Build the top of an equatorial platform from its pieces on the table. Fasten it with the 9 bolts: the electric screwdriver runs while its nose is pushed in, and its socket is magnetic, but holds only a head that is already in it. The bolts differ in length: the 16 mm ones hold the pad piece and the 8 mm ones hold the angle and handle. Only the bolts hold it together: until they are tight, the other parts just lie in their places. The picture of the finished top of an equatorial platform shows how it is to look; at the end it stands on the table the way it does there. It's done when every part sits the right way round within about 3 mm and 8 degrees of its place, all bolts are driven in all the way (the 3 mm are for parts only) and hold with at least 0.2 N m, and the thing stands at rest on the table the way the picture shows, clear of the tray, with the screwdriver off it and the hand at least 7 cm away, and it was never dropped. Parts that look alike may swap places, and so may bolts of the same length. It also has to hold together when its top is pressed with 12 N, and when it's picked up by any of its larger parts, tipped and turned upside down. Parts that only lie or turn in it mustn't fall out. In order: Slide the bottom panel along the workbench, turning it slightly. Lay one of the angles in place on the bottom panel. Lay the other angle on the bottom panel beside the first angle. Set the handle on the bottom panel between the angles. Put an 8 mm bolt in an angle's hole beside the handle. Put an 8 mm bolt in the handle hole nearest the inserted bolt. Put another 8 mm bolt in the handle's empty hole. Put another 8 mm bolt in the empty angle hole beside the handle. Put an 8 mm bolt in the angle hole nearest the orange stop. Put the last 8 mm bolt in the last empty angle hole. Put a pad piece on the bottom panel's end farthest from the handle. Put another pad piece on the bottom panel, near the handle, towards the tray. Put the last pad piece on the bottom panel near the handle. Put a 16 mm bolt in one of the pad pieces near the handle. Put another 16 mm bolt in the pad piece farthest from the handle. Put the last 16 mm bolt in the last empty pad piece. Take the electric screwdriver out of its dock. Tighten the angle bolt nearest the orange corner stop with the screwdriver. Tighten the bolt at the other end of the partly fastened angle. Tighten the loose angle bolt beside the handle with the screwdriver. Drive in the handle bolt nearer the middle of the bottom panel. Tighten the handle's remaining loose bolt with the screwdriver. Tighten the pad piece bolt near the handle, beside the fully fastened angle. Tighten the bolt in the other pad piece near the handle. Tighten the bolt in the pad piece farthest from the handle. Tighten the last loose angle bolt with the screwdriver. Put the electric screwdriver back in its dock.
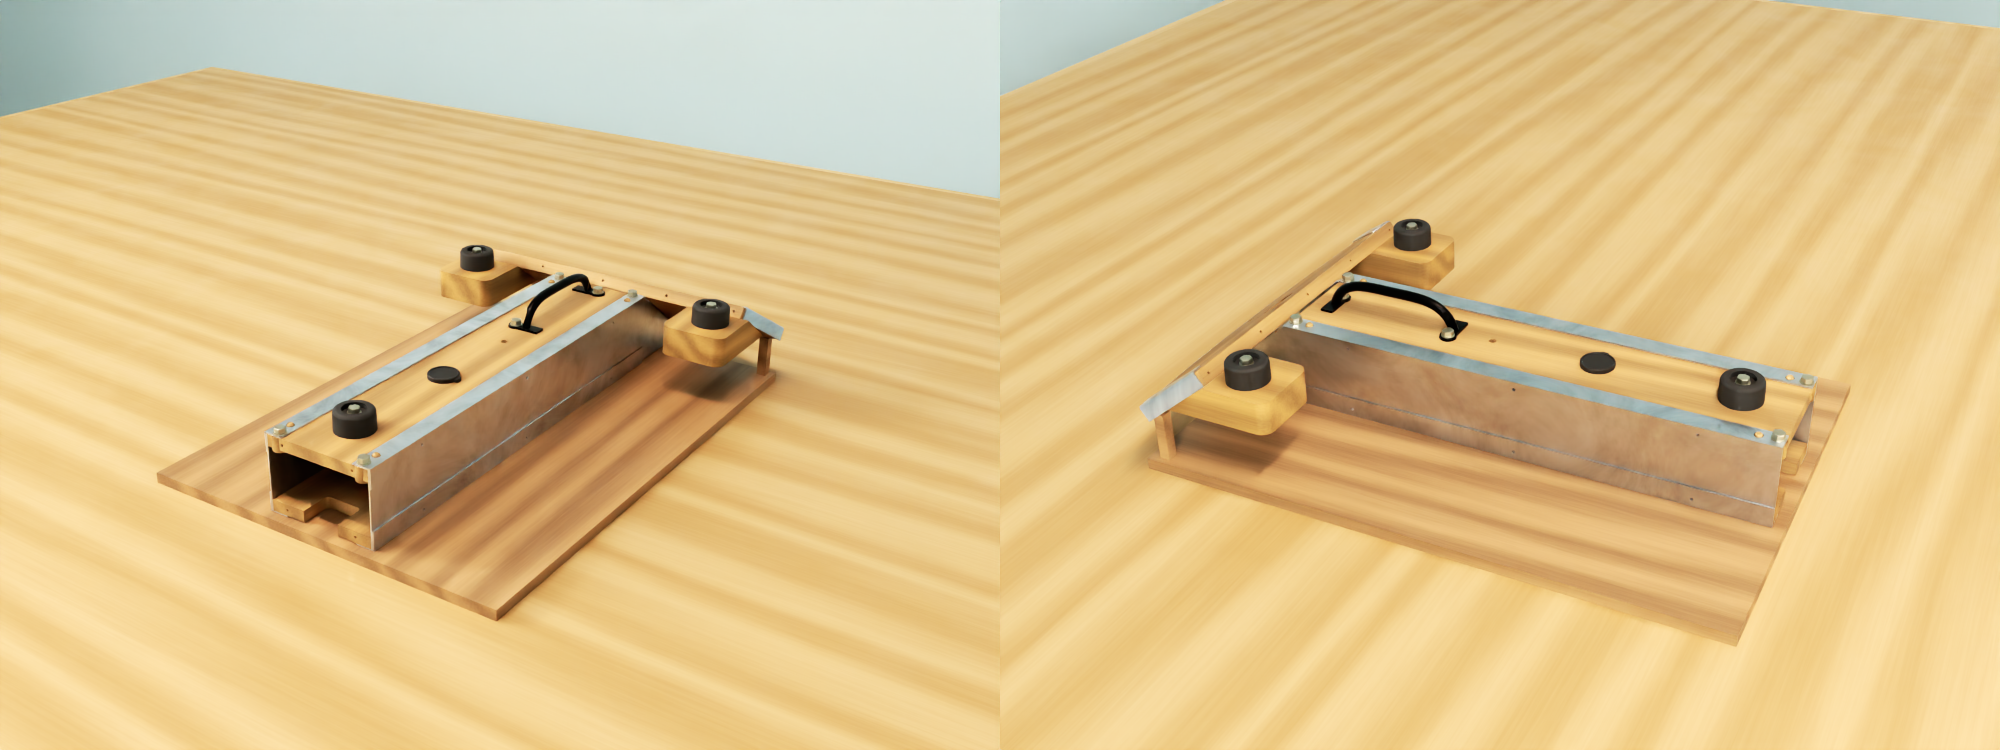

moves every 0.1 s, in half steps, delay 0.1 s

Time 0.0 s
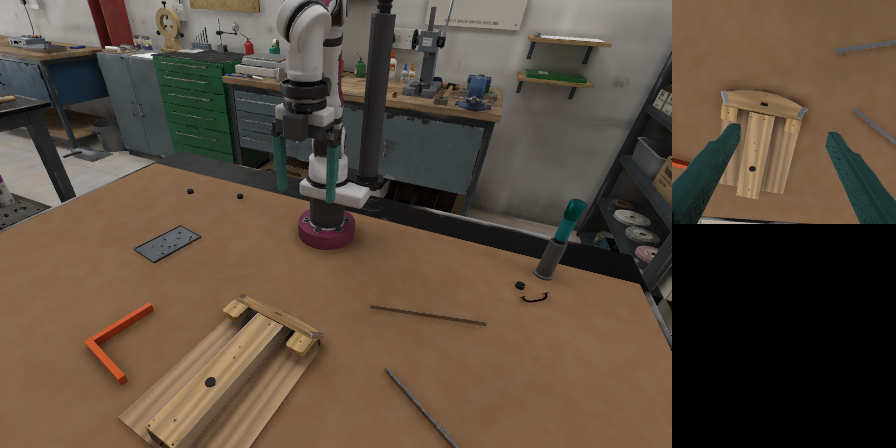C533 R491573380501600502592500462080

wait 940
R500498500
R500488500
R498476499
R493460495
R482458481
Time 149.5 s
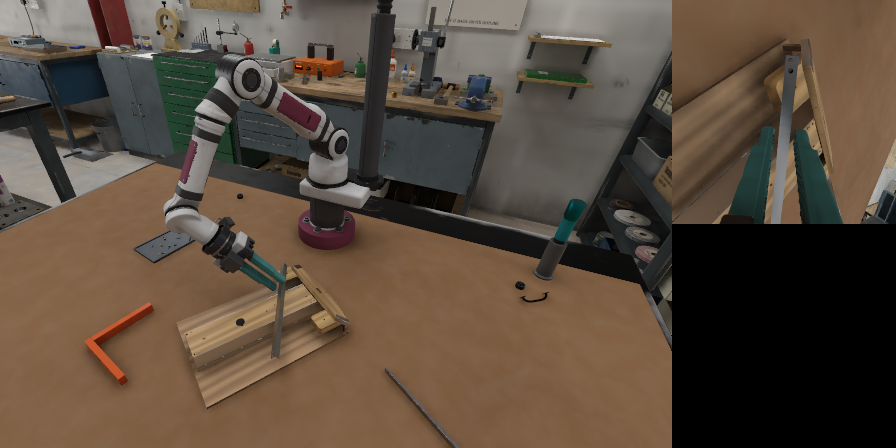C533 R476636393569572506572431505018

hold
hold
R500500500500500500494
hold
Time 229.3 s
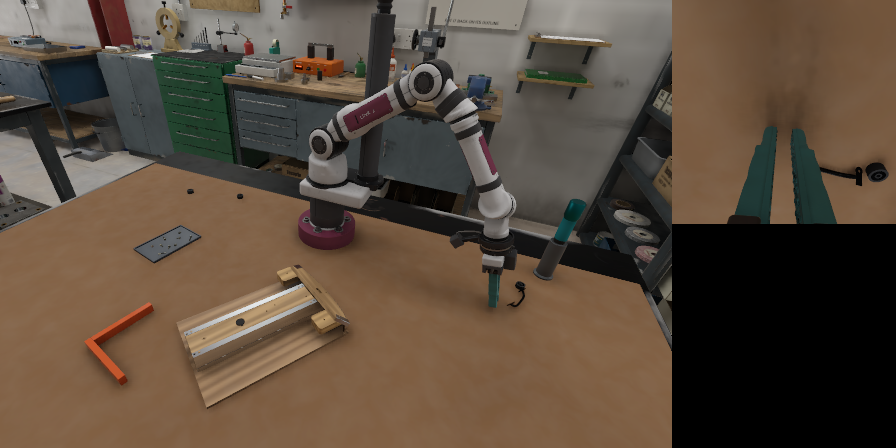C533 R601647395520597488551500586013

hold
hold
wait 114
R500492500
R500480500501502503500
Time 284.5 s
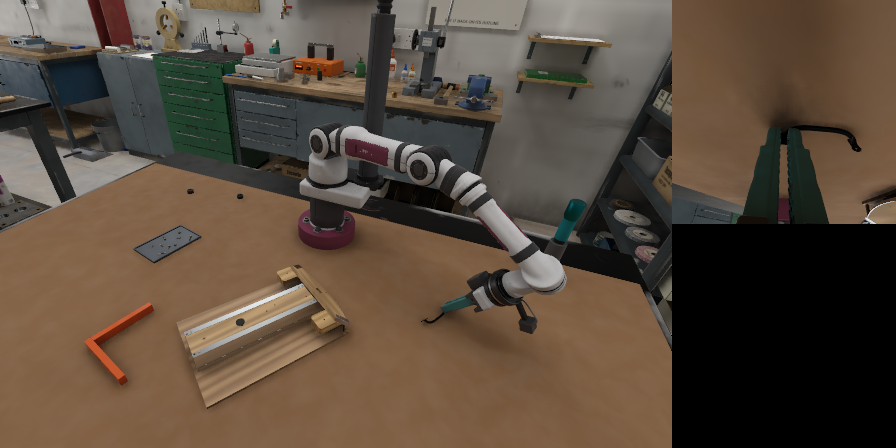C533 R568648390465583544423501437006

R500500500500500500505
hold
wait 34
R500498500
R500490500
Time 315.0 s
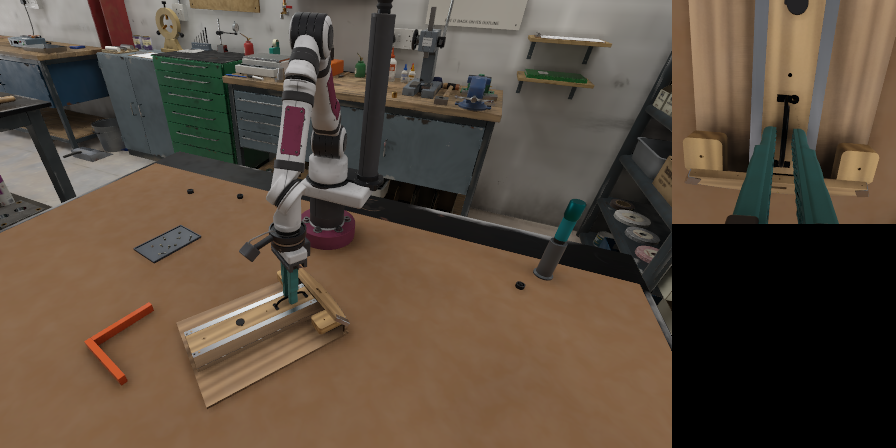C533 R481637385498600499444500583014

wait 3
R500498500
R500492500
R500482500
R497464501500504500500
R490448502500510500503
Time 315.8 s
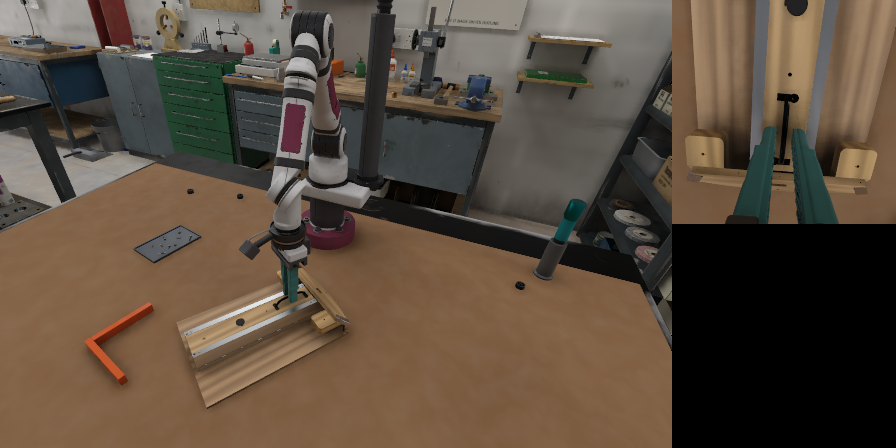C533 R481635385498600499444500583014

R463456511500528500500
R432474522501546498500
R419490527501560498500
R423498524500568500495
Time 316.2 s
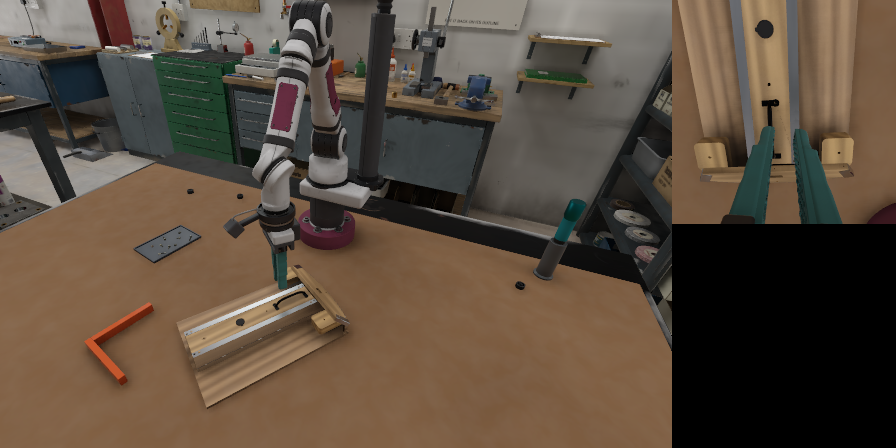C533 R474627387498600499460501592017

R425502523501570503500
R427504524501570503500
R432502528501570503500
R434500533502572501500
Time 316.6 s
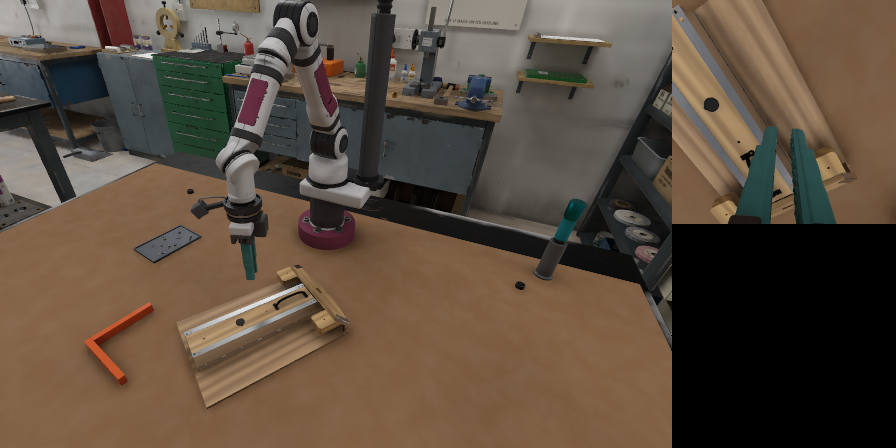C533 R461626391498600499501501600012

R438500535500570500500
R440500535499570502500
R440498540501570503500
R440498544501572503500
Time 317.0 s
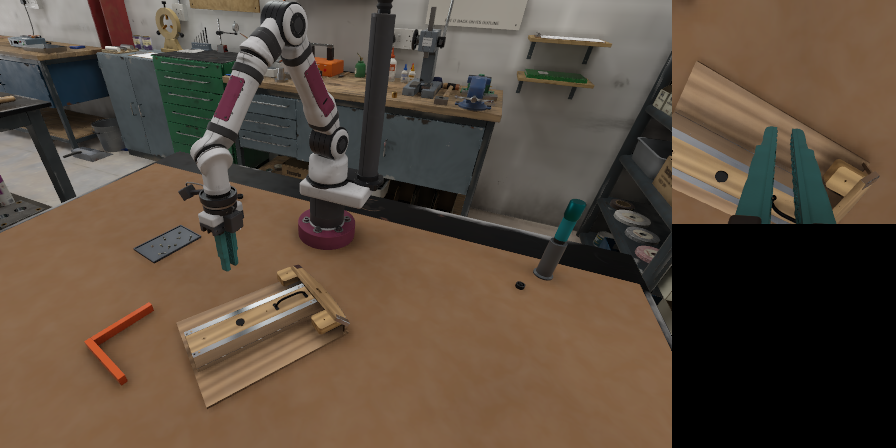C533 R447626397499600500554501584012

R441500547500572500500
R443502548500570500500
R447502549502570501500
R448502552501570503500
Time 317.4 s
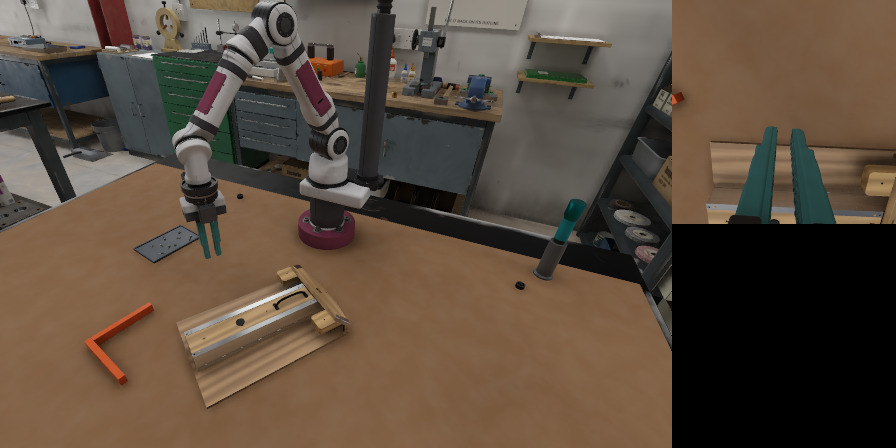C533 R436626405499600500588501548012

R449502554501572503500
R451502555500570500500
R450502557500570500500
R452502558502570501500
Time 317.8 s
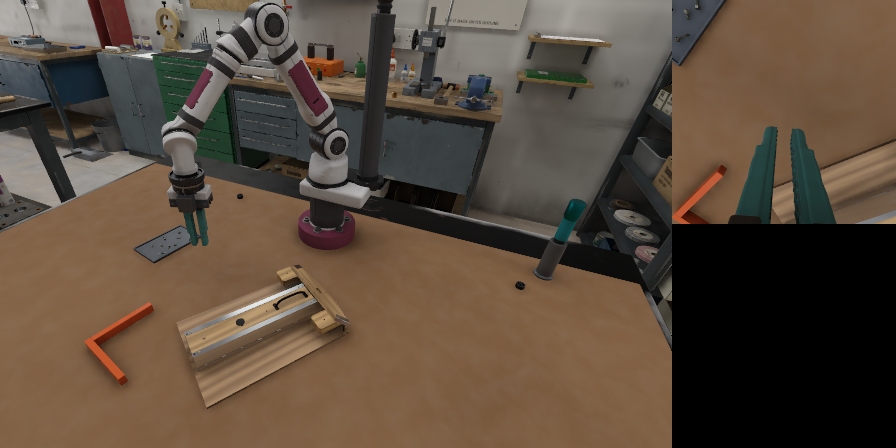C533 R425626415499600500600501500012

R453502556502572501500
R453502556499572502500
R454502559499570502500
R454500559502570501500
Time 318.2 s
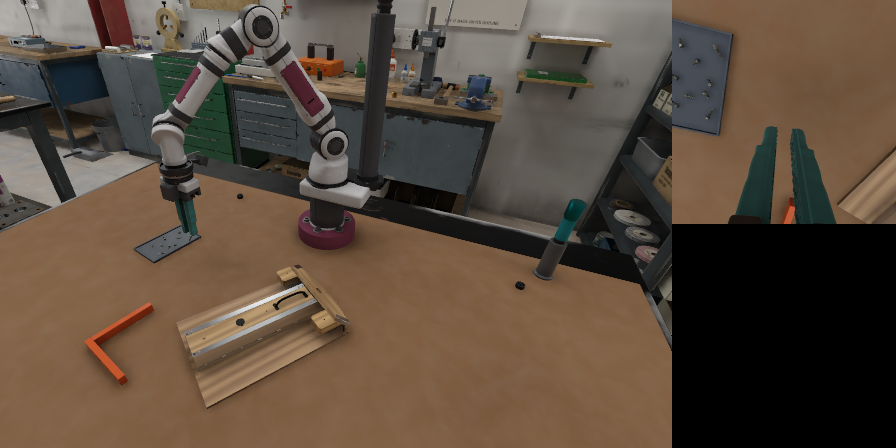C533 R415627426500600500587500451012

R454502559502570501500
R454504559500570500500
R456506559499572502500
R457514562499570502500
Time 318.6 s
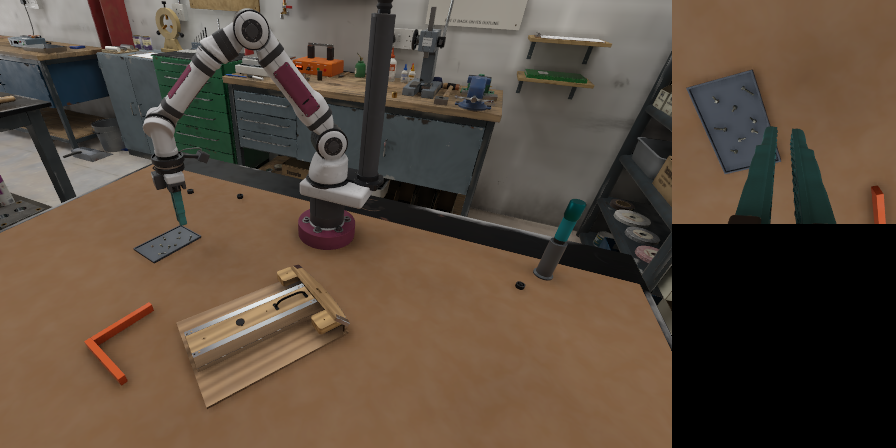C533 R406627436500600500559500419012

R463532556501560503500
R473552545502548501500
R483556525502530501500
R492550510499516502500
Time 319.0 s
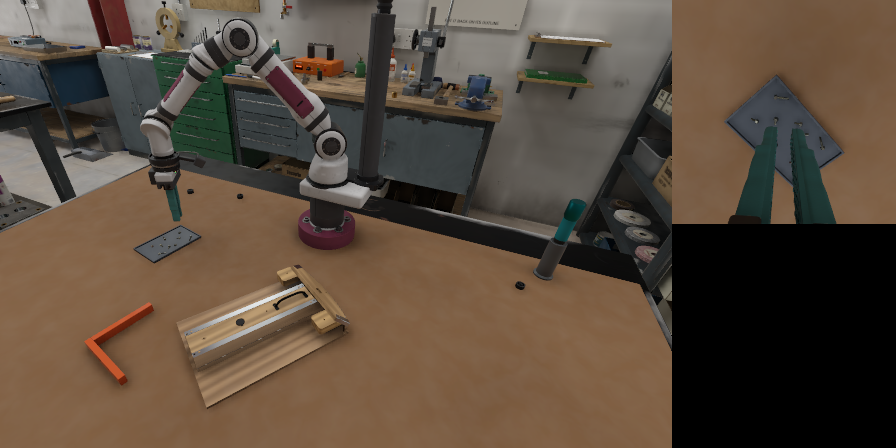C533 R397631448500600500517500401012

R497538501
R498524499
R498512499
hold
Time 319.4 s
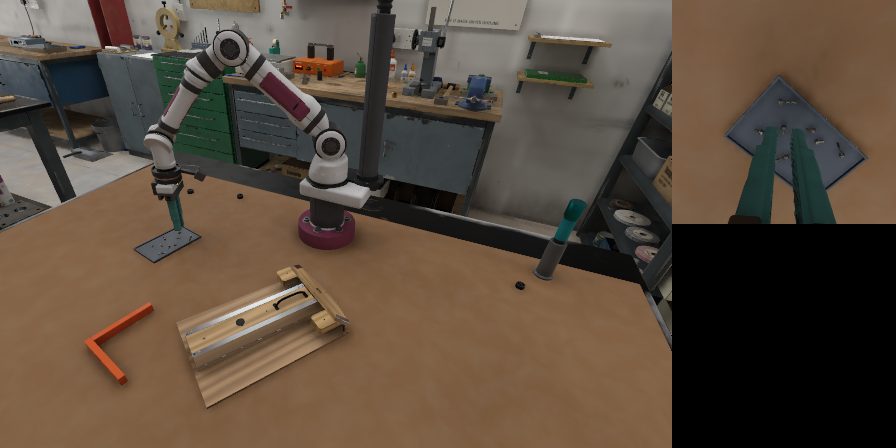C533 R395641450499600499507499400012

hold
hold
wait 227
R500506500
R500514500
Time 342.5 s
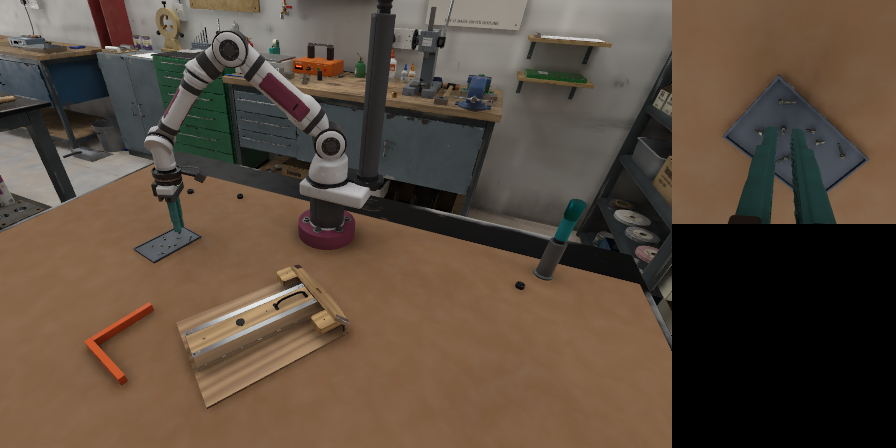C533 R395641450499600499507500400012

R497522501500498500500
R497526501
R499526502
R500524500
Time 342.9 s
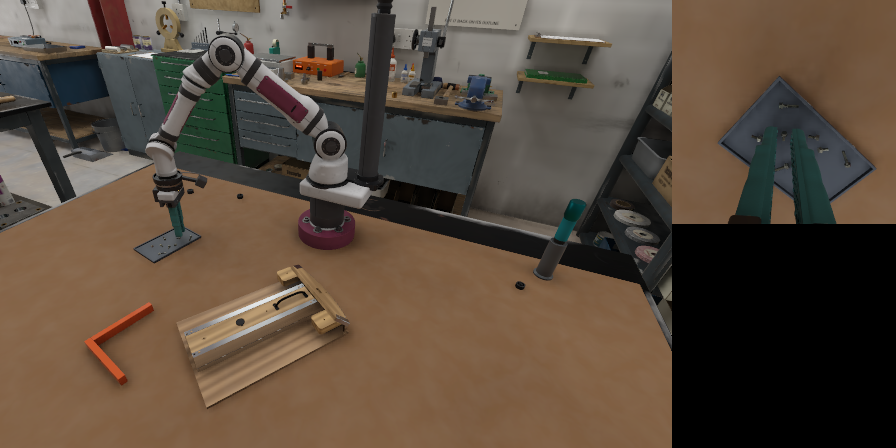C533 R394646450499600499508500400012

R501518498
R501512498
hold
R500502500
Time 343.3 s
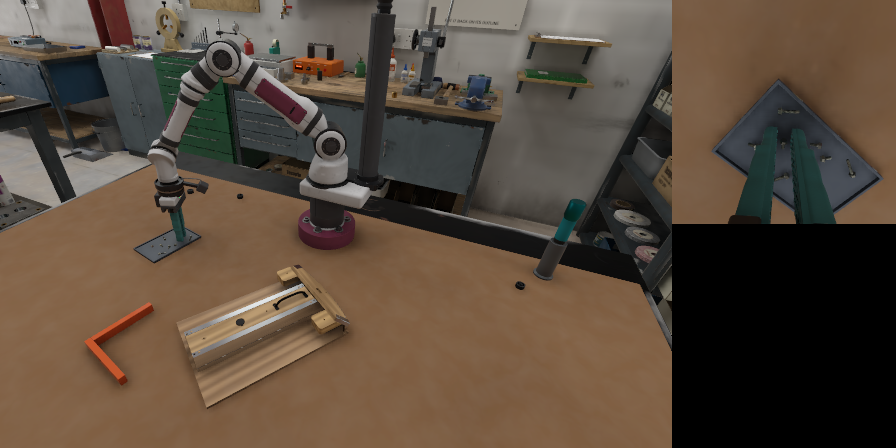C533 R395650450499600499508500400012

R500500500500498500495
hold
hold
R500500500500502500497
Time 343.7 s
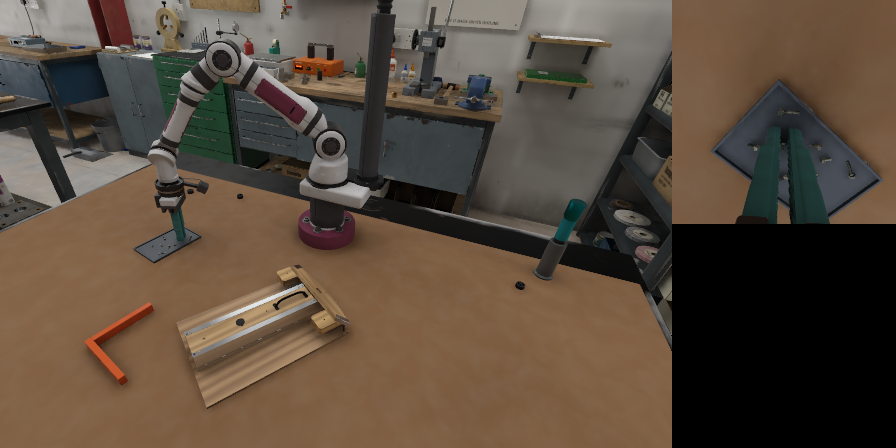C533 R395650450499600499509500400007

hold
hold
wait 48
R500492500
R499482502
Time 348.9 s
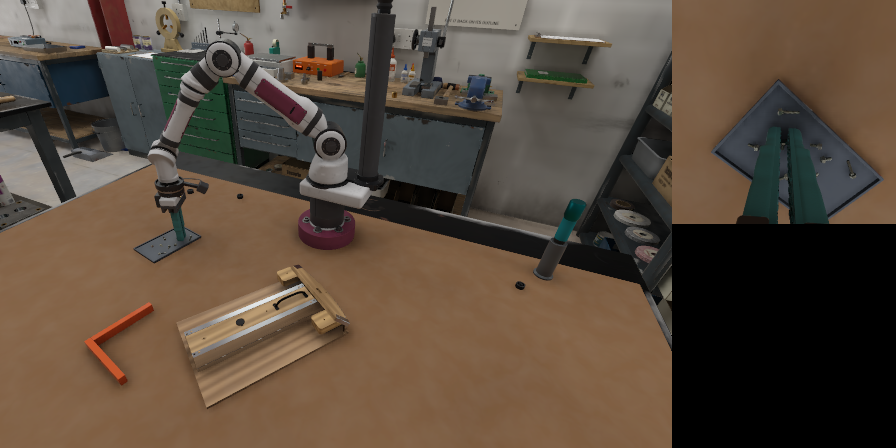C533 R395650450499600499508500400006

R499462502501498498500
R498444499502498496500
R507426488504496491500
R523418475506492485500
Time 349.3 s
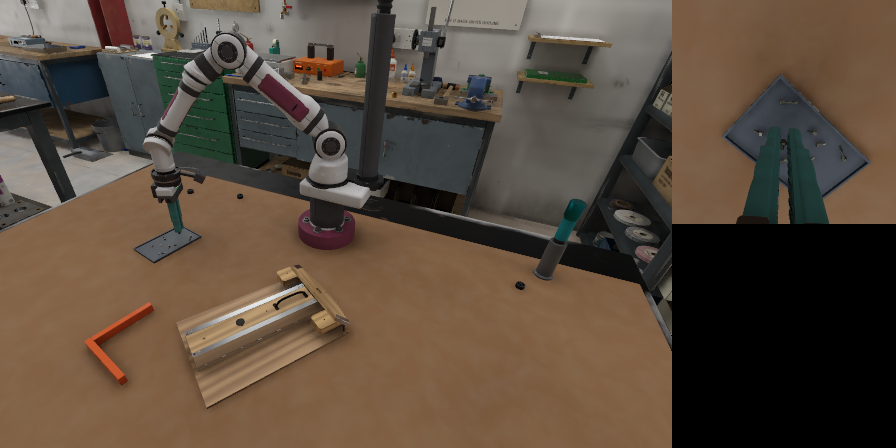C533 R395641450500600500509500400006

R544432451509488478500
R561458428512486472500
R572480415513484469500
R579490416514484467500
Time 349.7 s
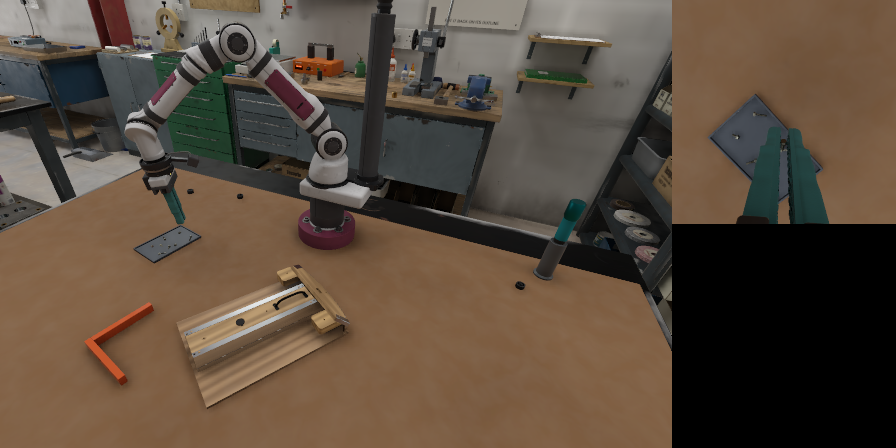C533 R402629440513599507516505401006

R579494414514484467500
R578496411511484468500
R579496414511484468500
R584496418512484466500
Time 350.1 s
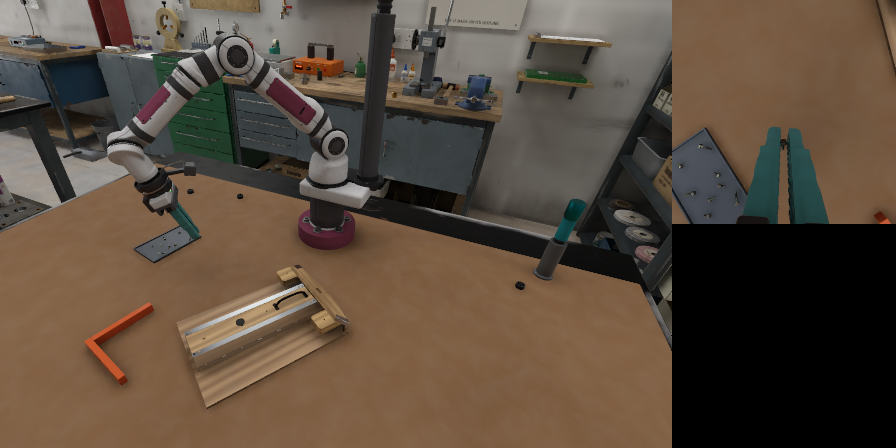C533 R421627421534592521531510405006

R585498421512484466500
R583500420511484468500
R584502423511484468500
R587502426512486466500
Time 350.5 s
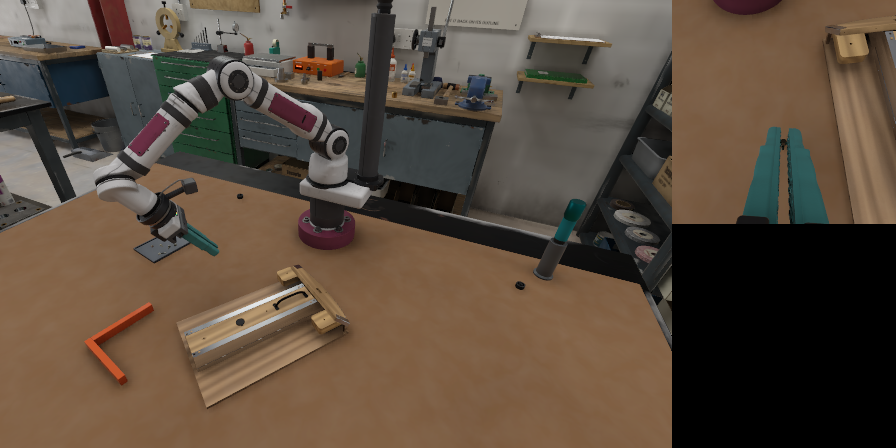C533 R438626404550580534544511411006

R591498432514486467500
R595496440513484469500
R600498447511484468500
R604500453512486466500
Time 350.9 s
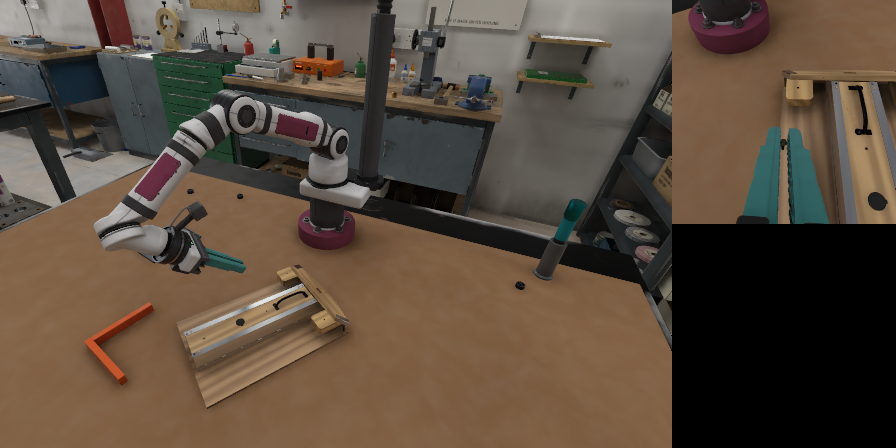C533 R455626393560565546555509417006

R606500460514486467500
R606500469513486469500
R609502478510488472500
R606506486507490477500
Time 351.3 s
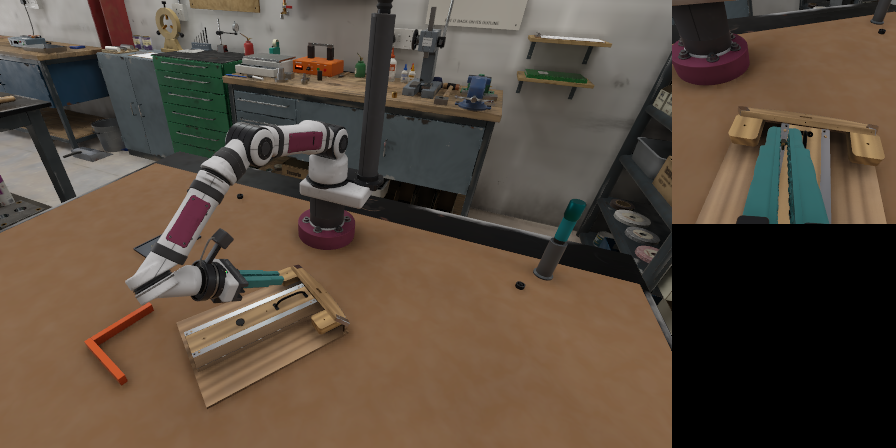C533 R479625384566544560566503425006

R580518490506494485500
R551530491504498491500
R526536496
R511532500
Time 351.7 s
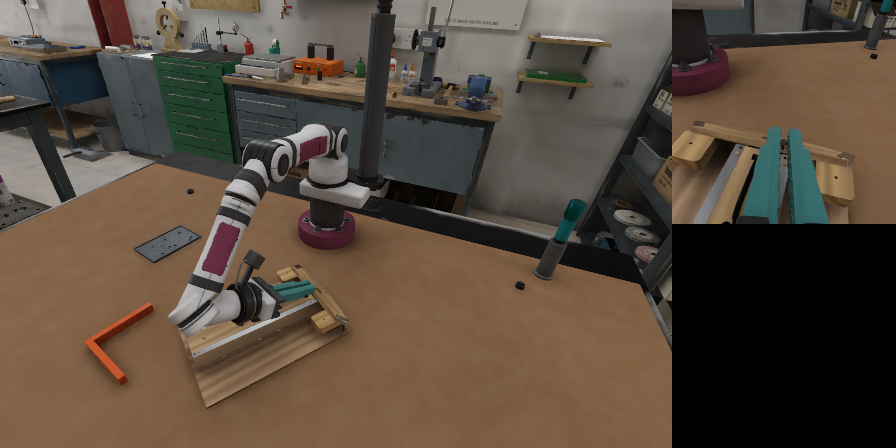C533 R494630382567536565570499428006

R505524504
R505516504
R503510503
R502506501
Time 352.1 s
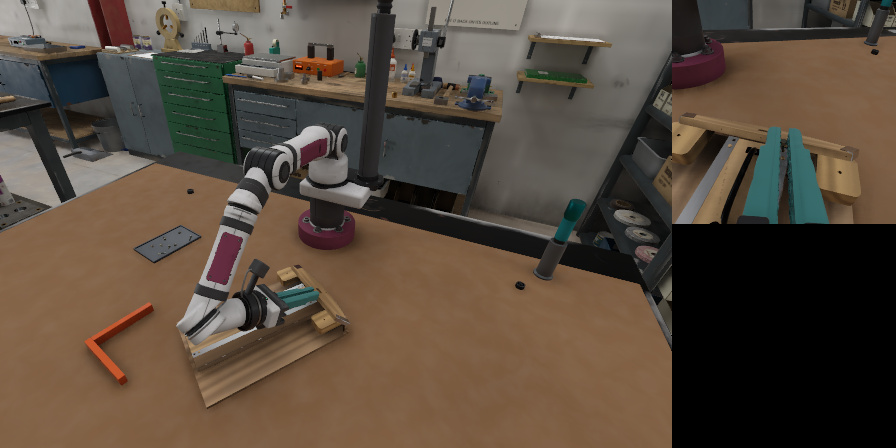C533 R495634383568535564569499428006

R502504501
hold
hold
hold
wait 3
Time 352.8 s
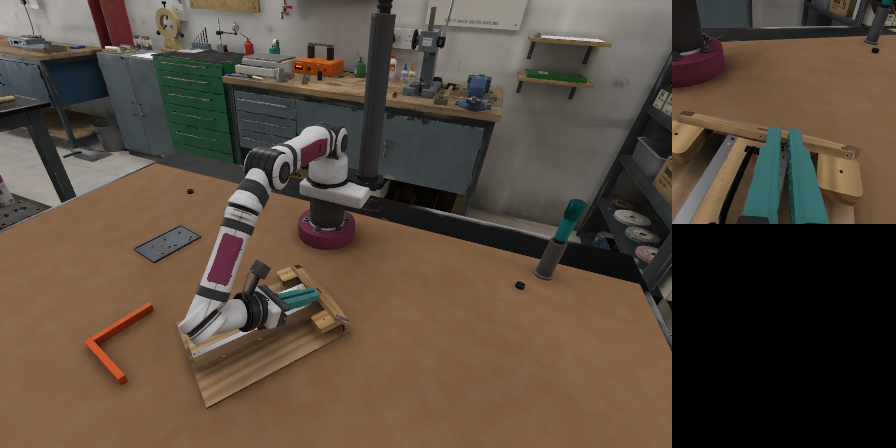C533 R496635383568536564569499428006

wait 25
R502502501
R502506501
hold
hold
hold
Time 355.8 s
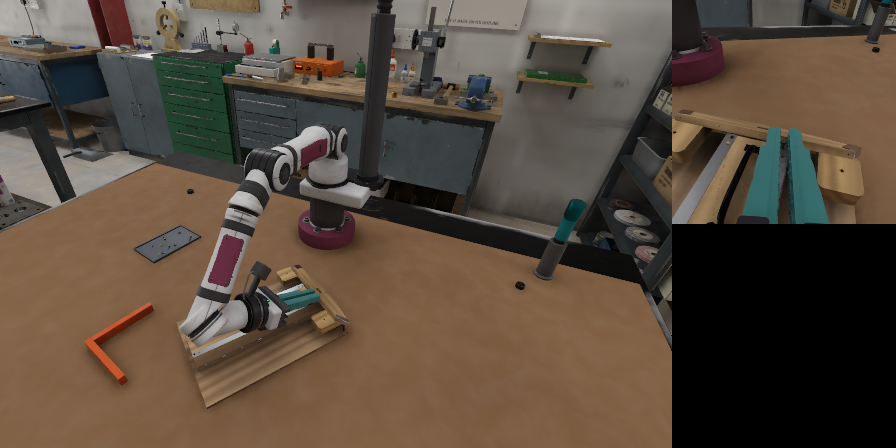C533 R496636383568536564569499428006

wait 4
R500502500
hold
hold
R500502500
R500506500
hold
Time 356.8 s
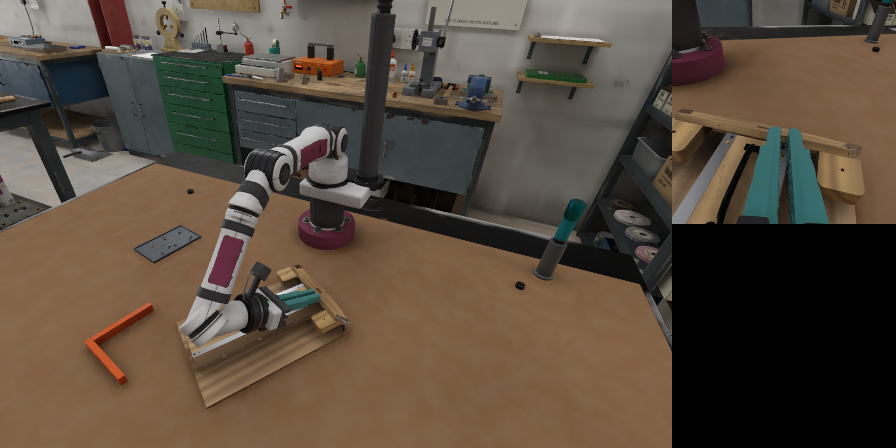C533 R496636383568536564569499428006

hold
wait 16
R500500500500500500504
hold
hold
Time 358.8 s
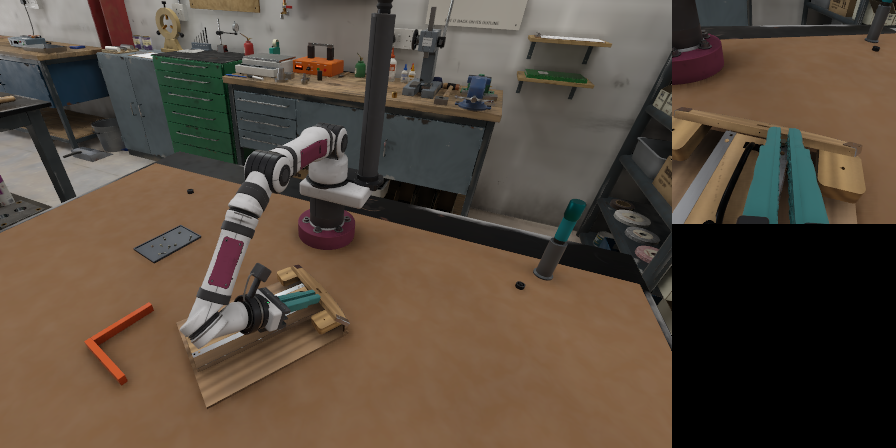C533 R496637383568536564569499428006

hold
hold
hold
R498496499
R496488498
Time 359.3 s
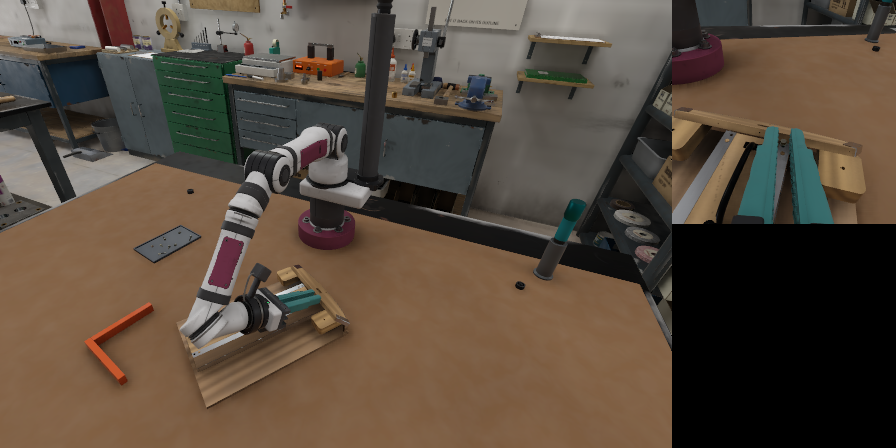C533 R496637383568536564569499428010

R493476497
R486458496501502503500
R470454498501506507500
R436468502503514514500
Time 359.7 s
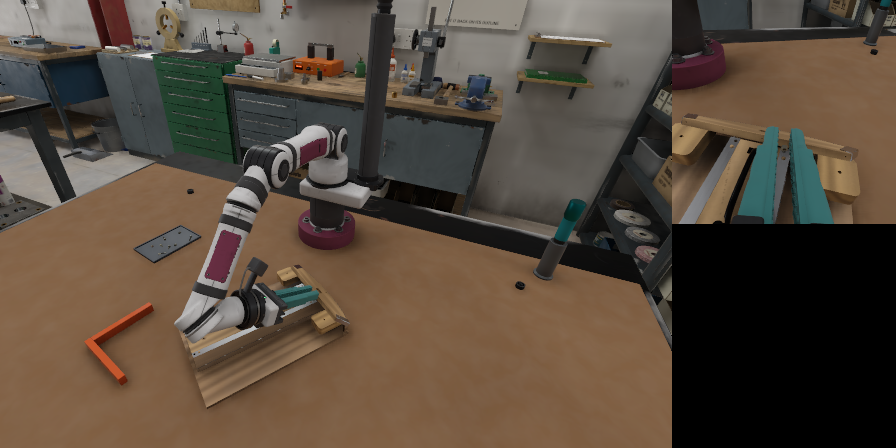C533 R495633383568536564569499428010

R408486507503524519500
R391496511504532528500
R388502518506538533500
R389504527506540537500
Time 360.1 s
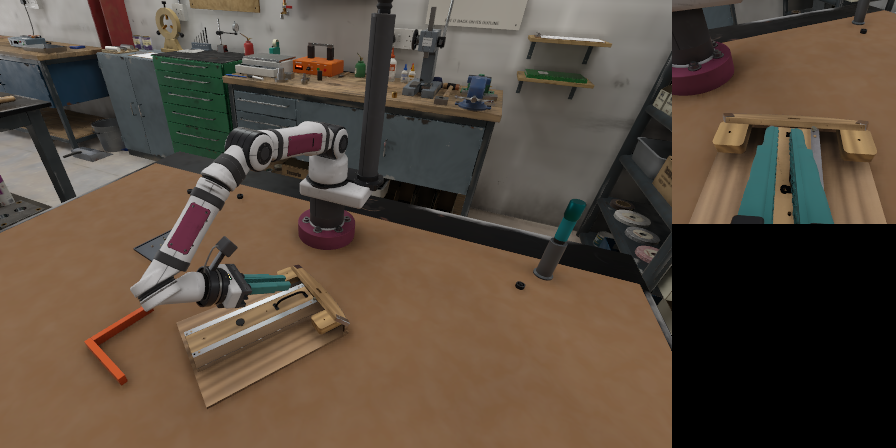C533 R477627383572545553556509417010

R391504537506542537500
R395500543506542537500
R398496551506540537500
R402496559505540539500
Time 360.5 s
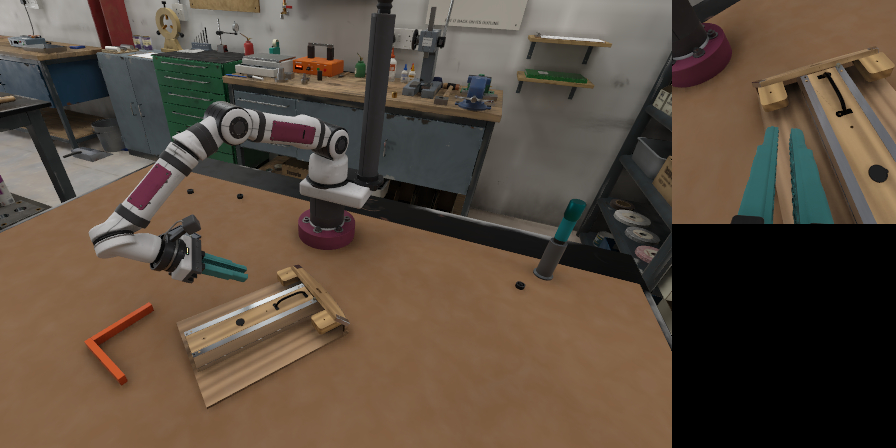C533 R454628390572561533524523406010

R401496565507542540500
R400498567507542540500
R403500566507542540500
R406500565505542539500
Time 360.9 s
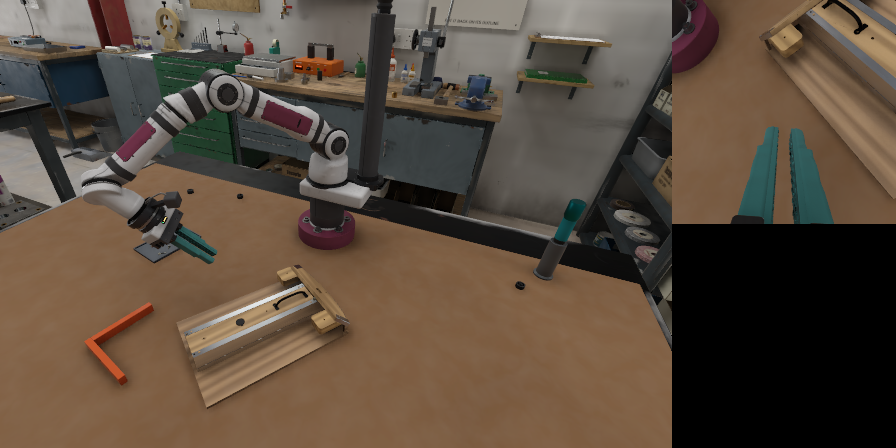C533 R433627403560578516488529405010

R404500564507542540500
R401500565507544540500
R398502568507544540500
R396504567506544542500
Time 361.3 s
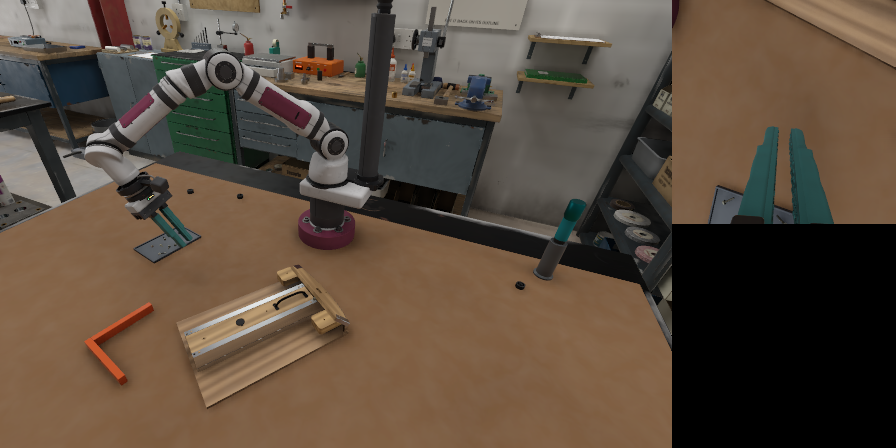C533 R412627416540591504453525415010

R396504567506544542500
R396508571507544540500
R402518569506538537500
R418534555505528528500
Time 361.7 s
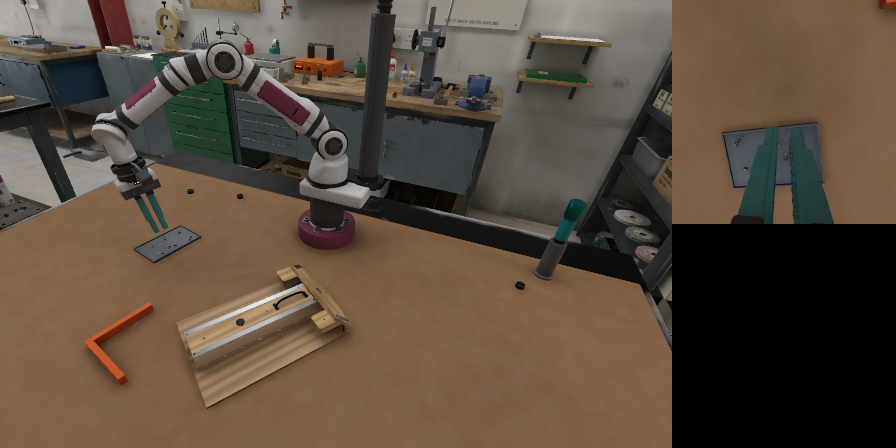C533 R391628431515599499424511436010

R443548537505518519500
R471552516502510512500
R490546502501504507500
R499534497
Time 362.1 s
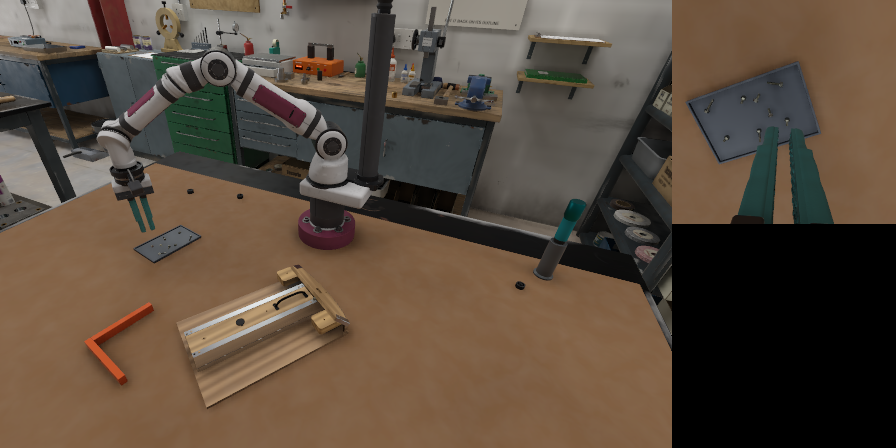C533 R379636440501600500414501448010

R499520497
R500508500499500502500
R500502500
hold
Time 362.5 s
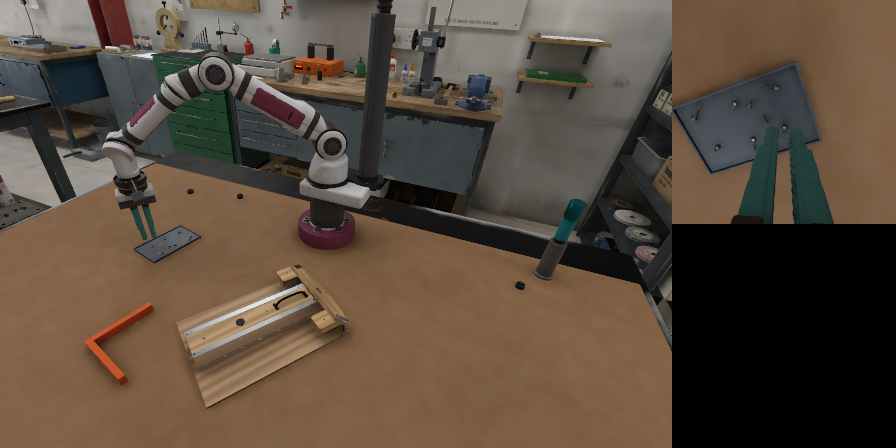C533 R378641439500600501414500449010

hold
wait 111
R500502500
R500506500500496500500
R500512500500490500500
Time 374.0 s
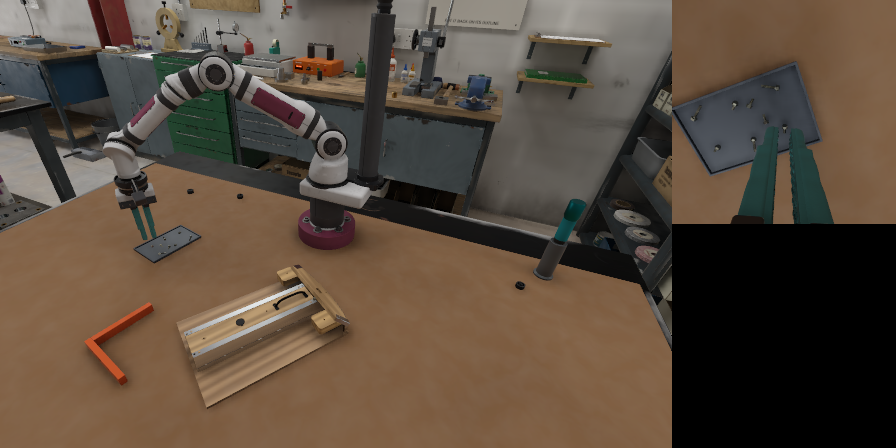C533 R378641439499600501414500448010

R500522500500490500500
R503528499500492500500
R501528498
R501524498500498500500
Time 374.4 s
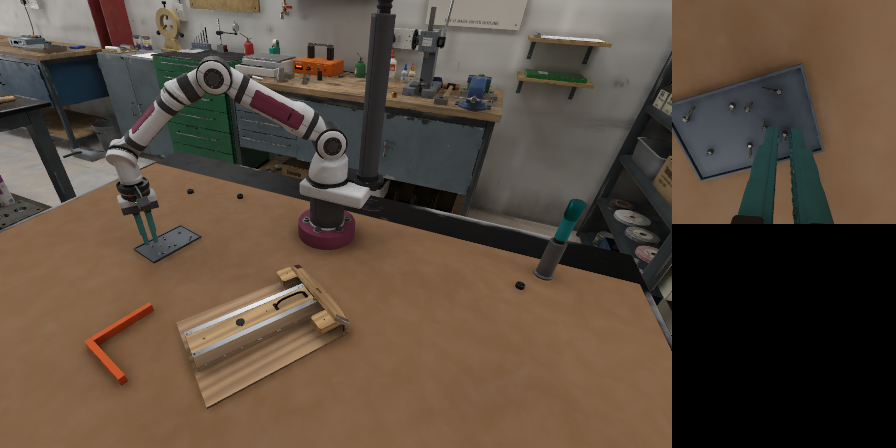C533 R379646439499600501418500443010

R500518500500498500500
R499512502
R499510502
R499508502
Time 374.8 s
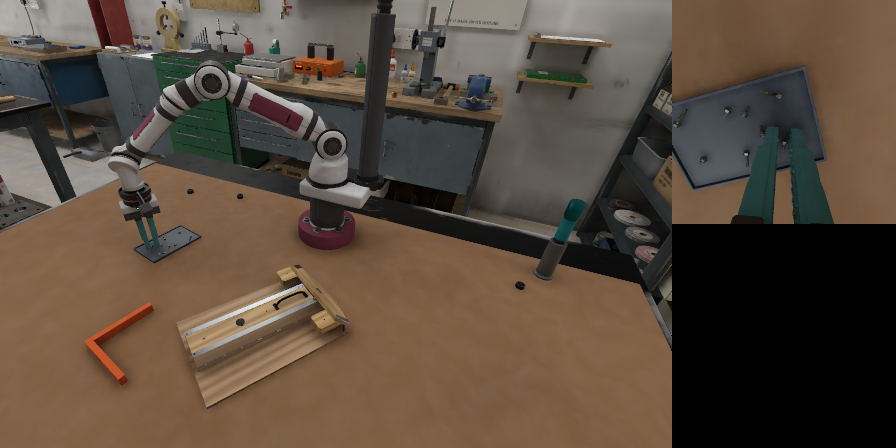C533 R379649439500600501418500442010

hold
hold
R500500500500500500496
hold
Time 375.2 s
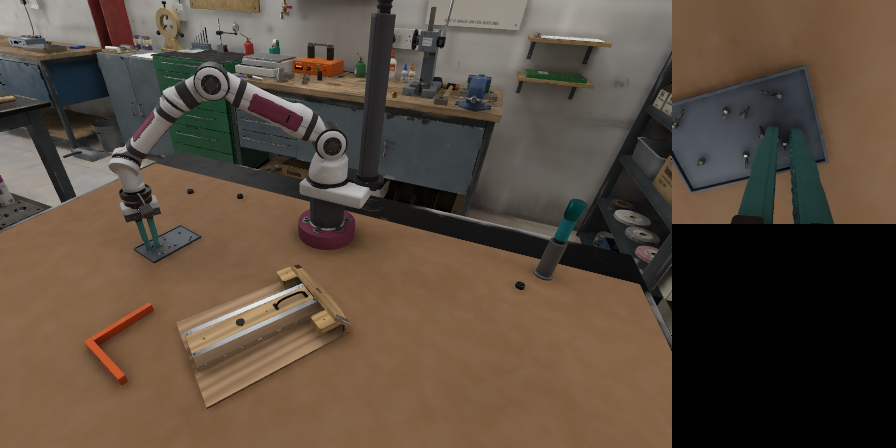C533 R379650439500600501418500442010

hold
R500498500500500500497
hold
hold
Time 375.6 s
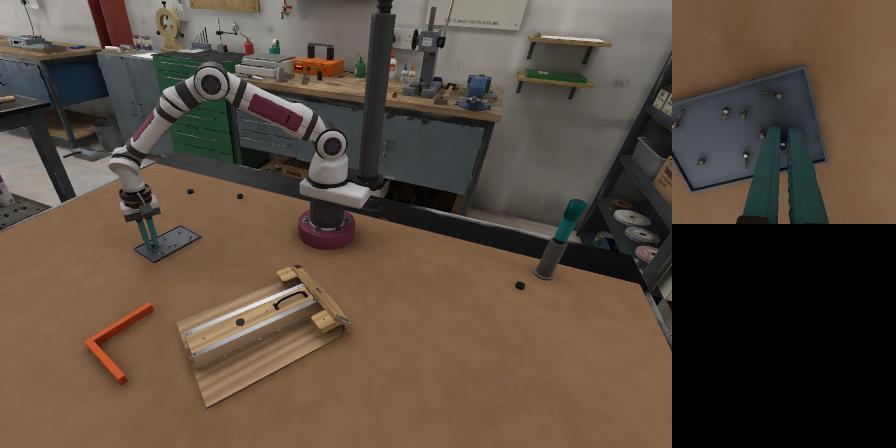C533 R379650439500600501418500442006

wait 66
R499492497
R499480497
R497460501501496498500
R499444502503490497500
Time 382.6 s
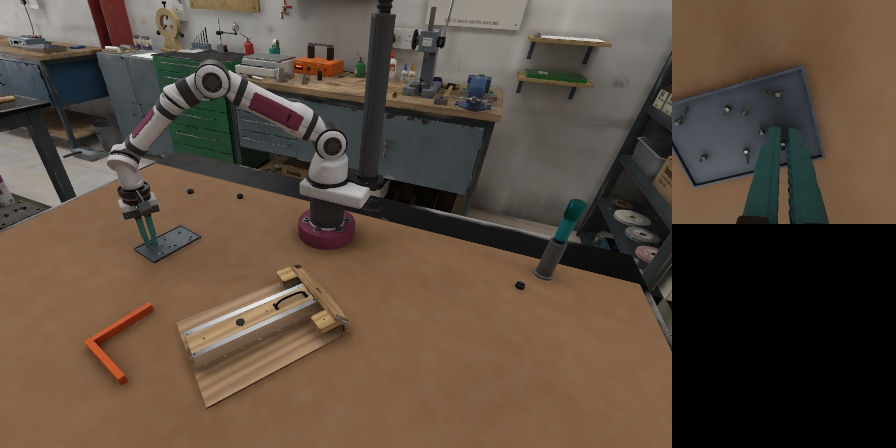C533 R378647439500600501419500442006

R516430494506472492500
R535424484510454487500
R552440474514442482500
R562464465517436479500
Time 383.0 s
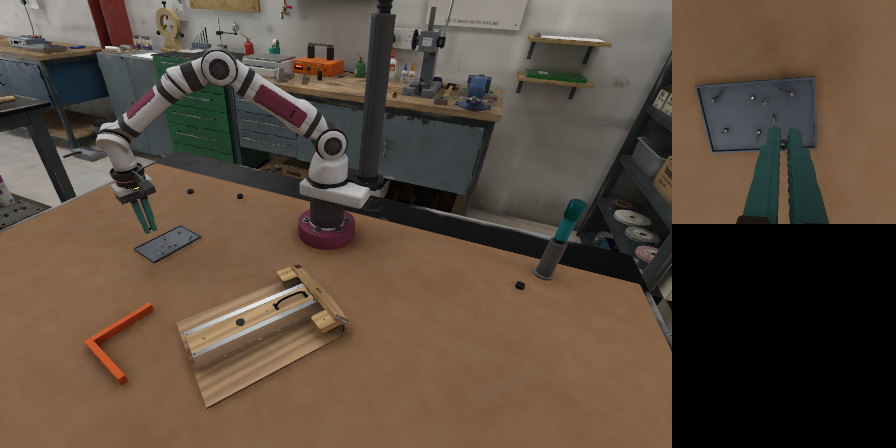C533 R383633437505600506435508425006

R567484463518434477500
R569492466518434477500
R569496466518434477500
R567496463518434477500
